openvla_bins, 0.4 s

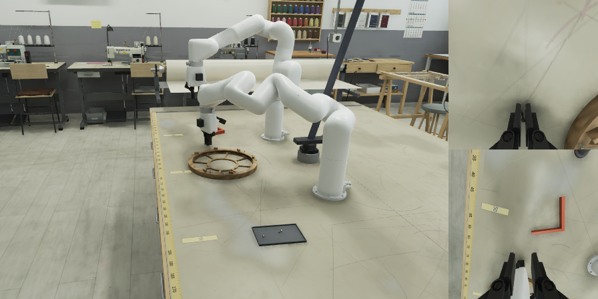R -150 -292 1928, -2 94 35, 89 -14 43, 24. L -82 -48 1841, 1 93 37, 60 30 -75, 6. Camera 645, 2 -93 -35

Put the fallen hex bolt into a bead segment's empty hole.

128 128 128 128 128 128 69 129 128 130 128 132 130 0
